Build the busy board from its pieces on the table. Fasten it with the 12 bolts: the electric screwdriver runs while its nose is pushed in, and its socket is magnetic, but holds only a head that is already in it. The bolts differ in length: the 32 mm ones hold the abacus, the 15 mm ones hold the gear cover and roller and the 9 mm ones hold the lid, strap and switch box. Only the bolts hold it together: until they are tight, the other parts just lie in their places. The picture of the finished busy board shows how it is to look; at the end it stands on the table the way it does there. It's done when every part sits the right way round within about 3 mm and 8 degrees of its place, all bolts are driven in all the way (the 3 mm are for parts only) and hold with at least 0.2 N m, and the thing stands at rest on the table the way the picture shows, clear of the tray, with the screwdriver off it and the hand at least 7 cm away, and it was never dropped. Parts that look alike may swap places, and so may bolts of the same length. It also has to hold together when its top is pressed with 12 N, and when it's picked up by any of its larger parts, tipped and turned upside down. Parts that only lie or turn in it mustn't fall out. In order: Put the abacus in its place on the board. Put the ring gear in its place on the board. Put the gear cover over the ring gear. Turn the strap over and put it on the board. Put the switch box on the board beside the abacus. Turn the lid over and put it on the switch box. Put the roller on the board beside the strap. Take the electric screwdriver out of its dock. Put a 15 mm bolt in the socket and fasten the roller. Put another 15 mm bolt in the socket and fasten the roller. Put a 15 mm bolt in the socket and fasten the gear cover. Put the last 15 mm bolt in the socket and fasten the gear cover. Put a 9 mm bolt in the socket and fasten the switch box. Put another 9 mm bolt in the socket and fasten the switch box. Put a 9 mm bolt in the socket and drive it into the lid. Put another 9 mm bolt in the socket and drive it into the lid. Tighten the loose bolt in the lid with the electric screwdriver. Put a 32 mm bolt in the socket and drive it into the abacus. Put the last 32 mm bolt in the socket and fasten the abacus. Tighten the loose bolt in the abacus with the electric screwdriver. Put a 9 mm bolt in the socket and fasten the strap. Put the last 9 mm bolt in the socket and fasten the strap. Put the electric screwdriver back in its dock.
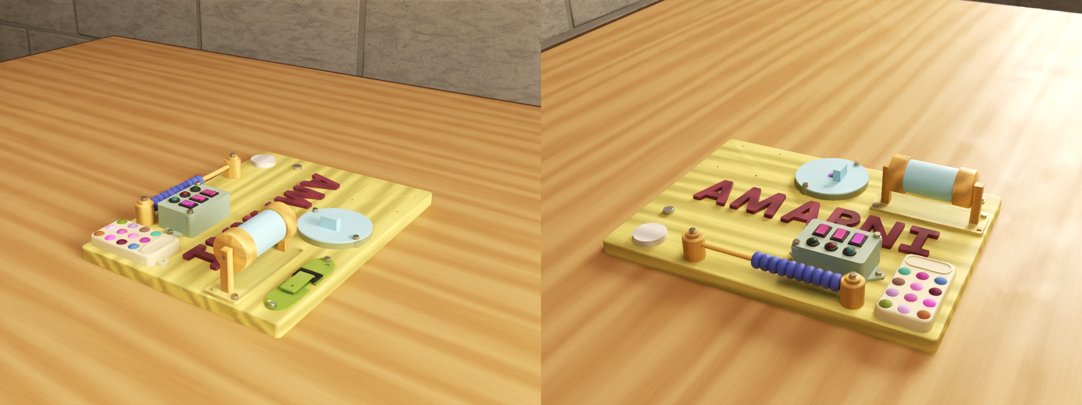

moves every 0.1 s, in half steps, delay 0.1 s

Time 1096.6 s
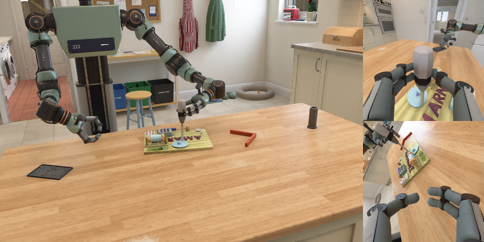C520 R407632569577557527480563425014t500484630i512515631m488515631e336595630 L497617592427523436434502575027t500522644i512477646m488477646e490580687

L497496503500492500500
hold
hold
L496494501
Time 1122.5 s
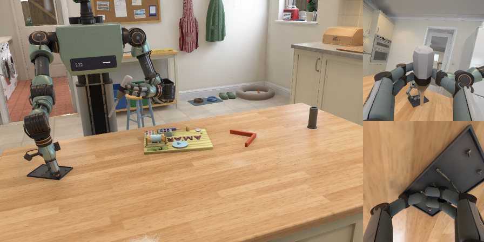C520 R370656529508598516446491584005t500488629i512511630m488511630e342593596 L437585581428471437439483577027t500521644i512477646m488477646e460620692

hold
hold
hold
hold
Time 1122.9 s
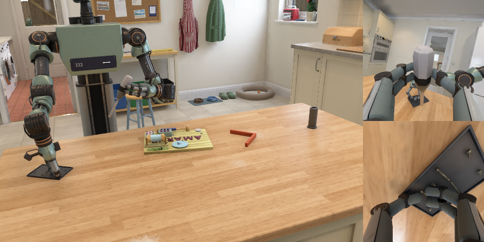C520 R370656529508598516446491584006t500488630i512511630m488511630e342593596 L437585581428471437439483577027t500521644i512477646m488477646e460620692

Rt500504500i500496500m500496500
R497500503t500505500i500495500
R497504503t500505500m500495500
Rt500502500i500498500m500498500
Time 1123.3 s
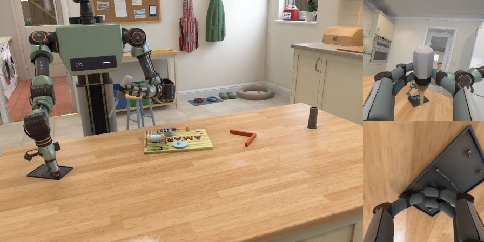C520 R370656529508598516446491584000t500492629i512507630m488508630e342593596 L437585581428471437439483577027t500521644i512477646m488477646e460620692

R499502502t500501499
R499502502t500503498i500498500m500498499
Ri500497499m500497498
Ri500498500m500498499
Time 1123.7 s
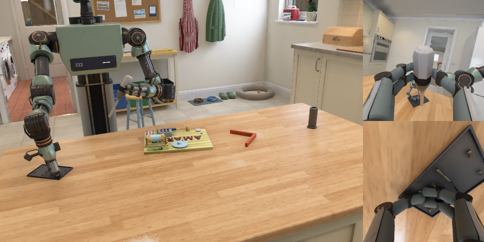C520 R370656529508598516446491584000t500494628i512506629m488506630e342593596 L437585581428471437439483577027t500521644i512477646m488477646e460620692

Rt500501500
hold
hold
hold
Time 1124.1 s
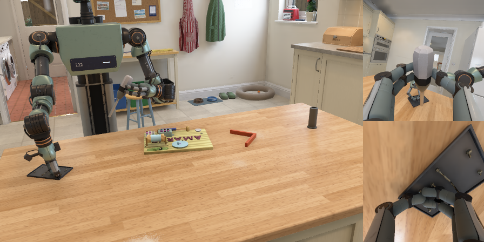C520 R370656529508598516446491584000t500495628i512505629m488505630e342593596 L437585581428471437439483577027t500521644i512477646m488477646e460620692

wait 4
R499496502
R499490504
R499482504
R501474504499498498500
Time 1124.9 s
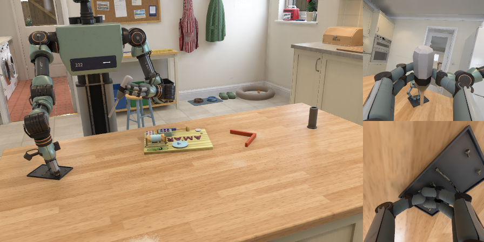C520 R370655529508598516446491584000t500495628i512505630m488505630e342594596 L437585581428471437439483577027t500521644i512477646m488477646e460620692

R511466513494488492500
R518464526487474486500
R525468538481462478500
R530474543478454473500
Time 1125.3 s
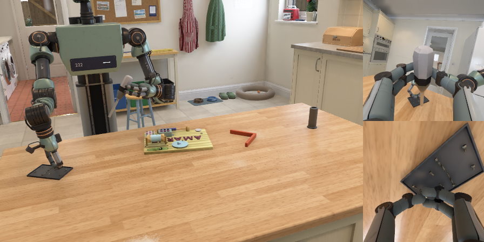C520 R373648532514599510435501576000t500495628i512505630m488505630e341599600 L437585581428471437439483577027t500521644i512477646m488477646e460620692

R533476546476448473500
R534478544474448472500
R532478542475450470500
R532478542477450471500
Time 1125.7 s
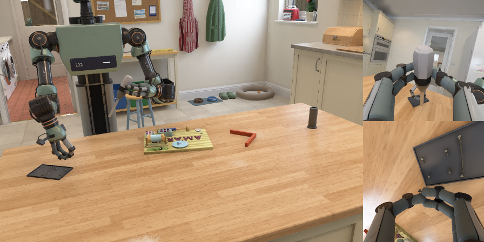C520 R381644541532595500415529543000t500495628i512505630m488505630e339609613 L437585581428471437439483577027t500521644i512477646m488477646e460620692

R532478542477450471500
R536478545477448471500
R536480545477450471500
R538480543475450470500
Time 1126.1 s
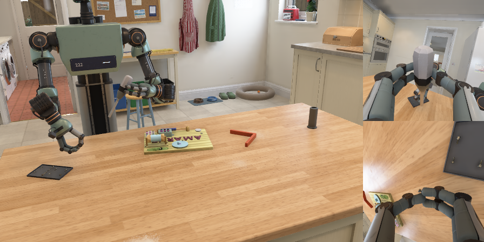C520 R389639550551586500414551503000t500495628i512505630m488505630e336615621 L437585581428471437439483577027t500521644i512477646m488477646e460620692

R537480541475448470500
R535478540477450471500
R533480540477450471500
R533480540475450470500
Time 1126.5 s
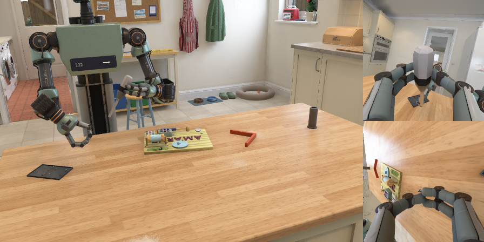C520 R397635558568573507434565462000t500495628i512505630m488505630e335617626 L437585581428471437439483577027t500521644i512477646m488477646e460620692

R534480542475448470500
R533480540476450473500
R528482534480456476500
R522486527484468481500
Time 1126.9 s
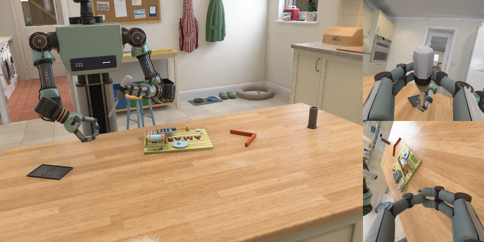C520 R406631567576561522468565431000t500495628i512505630m488505630e337617627 L437585581428471437439483577027t500521644i512477646m488477646e460620692

R510490515490482489500
hold
hold
hold
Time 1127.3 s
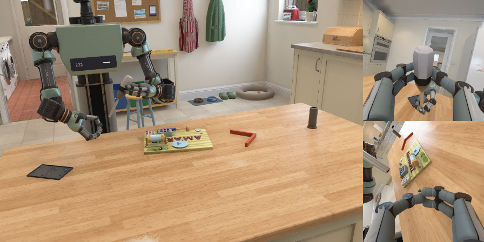C520 R408630569577557528481562424000t500495628i512505630m488505630e339617627 L437585581428471437439483577027t500521644i512477646m488477646e460620692

R499498502
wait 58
L496500501
L487510494504496501500
L476522487506492502500
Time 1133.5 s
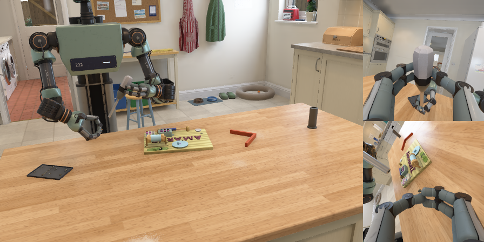C520 R408630569577557528481562424000t500495628i512505630m488505630e339617627 L436585581428472437439483577027t500521644i512477646m488477646e460620692

L469528485508490502500
L469530485508490502500
L474526489504492501500
L483520495
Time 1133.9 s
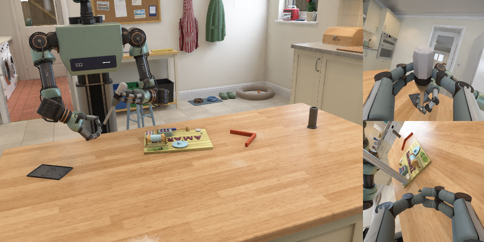C520 R408630569577557528481563424000t500495628i512505630m488505630e339617627 L431592577433474430434478572027t500521644i512477646m488477646e450622692

hold
hold
L499496502
hold
hold
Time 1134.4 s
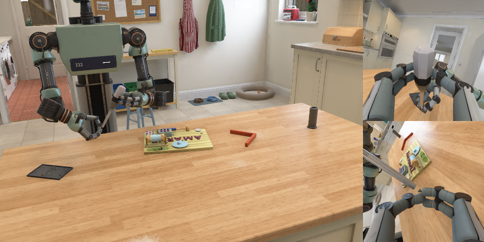C520 R408630569577557528481563424000t500495628i512505630m488505630e339617627 L429594576434474430433478571027t500521644i512477646m488477646e446623692

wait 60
L499498502
L499500504
L499500504
L498500506
L499500504
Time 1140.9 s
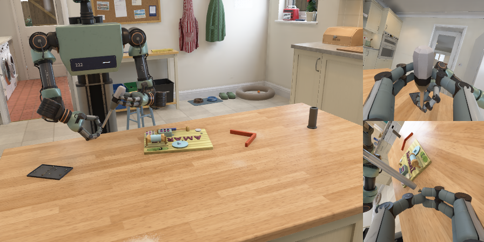C520 R408630569577557528481563424000t500495628i512505630m488505630e339617627 L429595577434474430433478571027t500521644i512477646m488477646e446623692

L499500504
L499500504
L498502501
L496502501
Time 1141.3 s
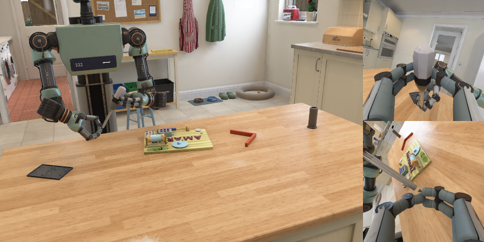C520 R408630569577557528481563424000t500495628i512505630m488505630e339617627 L429595577434474430433478571027t500521644i512477646m488477646e446623693

L496500501
L496500501
L496502501
hold
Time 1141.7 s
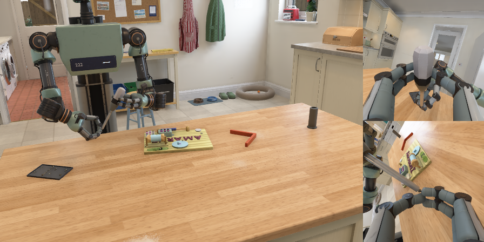C520 R408630569577557528481563424000t500495628i512505630m488505630e339617627 L429596577434474430433478571027t500521644i512477646m488477646e445623693

L498500501
L498500501
L498500501
L498500501
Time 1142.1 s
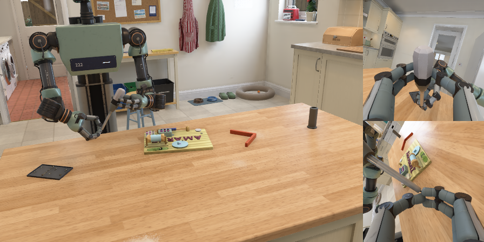C520 R408630569577557528481563424000t500495628i512505630m488505630e339617627 L428597577434474430433478571027t500521644i512477646m488477646e444623693

Rt500501499 L496500501
hold
R499496502
Rm500498500 L499498504
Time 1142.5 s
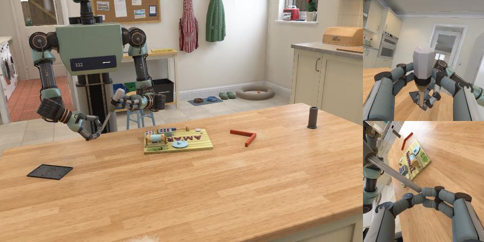C520 R408630569577557528481563424000t500495628i512505630m488505630e338617627 L428597577434474430433478571027t500521644i512477646m488477646e444623693

L501494504
R499498502 L503492503
L503490503
L501490502
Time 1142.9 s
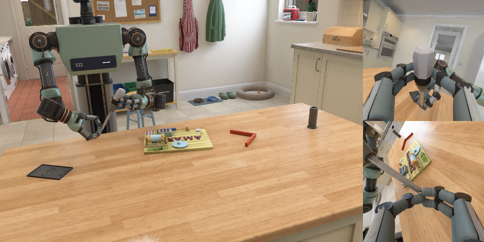C520 R408629569577557528481562424000t500495628i512505630m488504630e339617627 L429597577434474430433478571027t500521644i512477646m488477646e445623693

R498498501t500502499i500498500m500499499
L499494502
hold
R499498502
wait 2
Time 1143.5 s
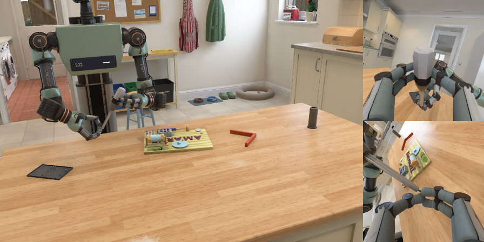C520 R408629569577557528481562424000t500494629i512504630m488504630e339617627 L429596577434474430433478571027t500521644i512477646m488477646e445623693

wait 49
Rt500502499 L499496502
R498500501t500498500i500503500m500503500 L501492502
R497504503t500493501i500508501m500508501 L507484504
R495508503t500490501i500511501m500510501 L523472506501500498500
R493508502 L546470506502502492500
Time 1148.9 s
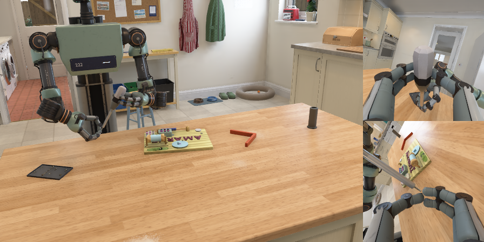C520 R408630569577557528481563424001t500491629i512508630m488509630e338617627 L430594577434474430433478571027t500521644i512477646m488477646e446623693

Rt500495500i500505500 L574480503504504485500
R499500502 L593494500508504477500
L599502500509504475500
L602502498507504473500
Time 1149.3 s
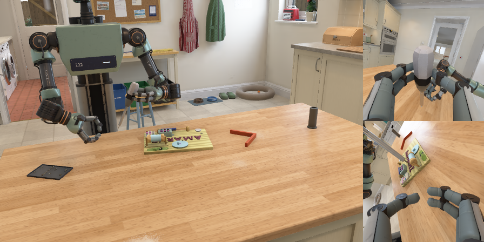C520 R407632569577557528481563424014t500484629i512515631m488514631e337617628 L447592577429487431433483572027t500521644i512477646m488477646e467617693

L598502499507504475500
L598502499507504473500
L596502499507504473500
L594504496507504473500
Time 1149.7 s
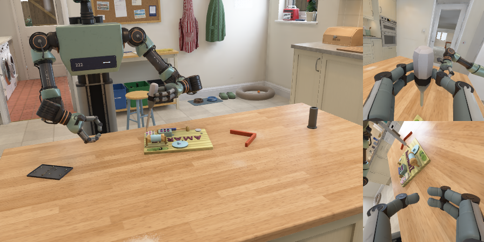C520 R407631569577557528481562424014t500484629i512515631m488515631e338617628 L470594577426505433433493574027t500521644i512477646m488477646e486606690

L592510496507506475500
L582522497506504477500
L548548498504502485500
L521566499502500492500
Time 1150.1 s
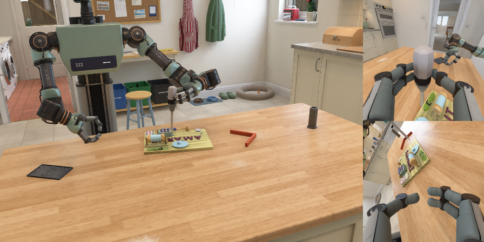C520 R407632569577557528481562424014t500484629i512515631m488515631e338617628 L489599576426522436435501576027t500521644i512477646m488477646e495597682

L504560501
L499538502501500498500
L498516501
hold
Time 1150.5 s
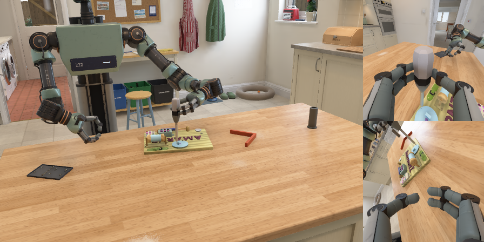C520 R407631569577557528481562424014t500484629i512515631m488515631e338617628 L491610576426523437435502576027t500521644i512477646m488477646e492599680

hold
hold
hold
hold
hold
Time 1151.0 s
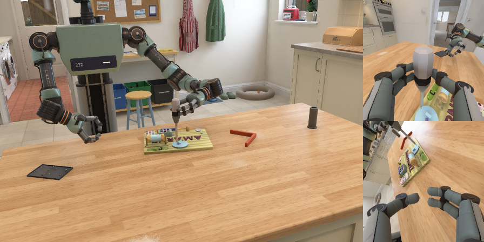C520 R407631569577557528481562424014t500484629i512515631m488515631e338617628 L491611576426524437435502576027t500521644i512477646m488477646e492599680

hold
hold
hold
hold
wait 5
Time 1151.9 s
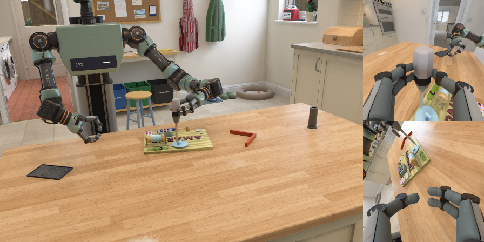C520 R407631569577557528481562424014t500484629i512515631m488515631e338617628 L491611576426524437435502576027t500521644i512477646m488477646e492599680

hold
hold
hold
hold
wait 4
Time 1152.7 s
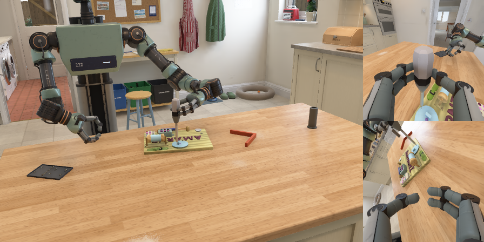C520 R407631569577557528481562424014t500484629i512515631m488515631e338617628 L491611576426524437435502576027t500521644i512477646m488477646e492599680

hold
hold
hold
hold
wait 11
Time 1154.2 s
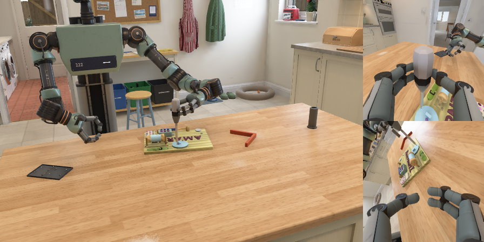C520 R407631569577557528481562424014t500484629i512515631m488515631e338617628 L491611576426524437435502576027t500521644i512477646m488477646e492599680

hold
hold
hold
hold
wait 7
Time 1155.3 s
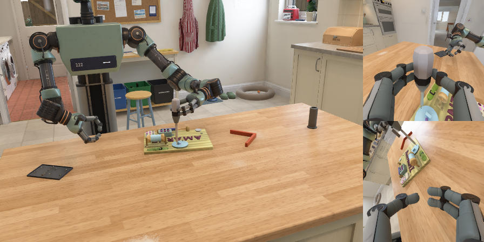C520 R407631569577557528481562424014t500484629i512515631m488515631e338617628 L491611576426524437435502576027t500521644i512477646m488477646e492599680

hold
hold
hold
hold
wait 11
